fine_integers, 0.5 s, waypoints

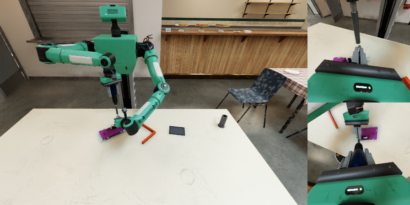R 544 59 1058, 3 2 -100, 65 -76 0, 37. L 557 67 872, -77 -56 -32, -49 83 -26, 3. Base. Camera 1297 309 1510, -83 0 -56, -1 100 1
54382,5926,105849,-29401,-10771,-509,3723,55672,6711,87190,3392,-19162,6088,263,0,0,0

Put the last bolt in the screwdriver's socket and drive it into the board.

54373,5930,105966,-29407,-10774,-512,21,55750,6673,88325,3366,-19184,6104,5,2,-8,0
